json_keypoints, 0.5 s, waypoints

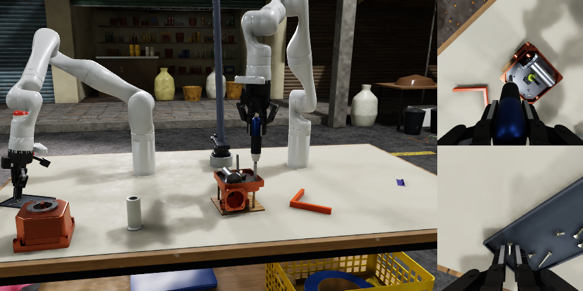R 280 -747 30, 9 -16 -98, 85 52 0, 10. L 471 31 265, 2 -1 -100, -62 -78 -1, 32. Camera 1592 -265 513, -96 15 -25, 16 99 0
{"right": {"points": [269.2, -727.6, 147.8, 267.5, -754.5, 29.9, 293.3, -738.8, 29.8]}, "left": {"points": [468.4, 32.4, 385.4, 454.6, 11.1, 265.3, 487.1, 51.7, 265.6]}}

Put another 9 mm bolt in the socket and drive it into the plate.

{"left": {"points": [466.8, 32.4, 380.3, 463.3, 23.8, 260.2, 476.1, 39.8, 260.4]}}
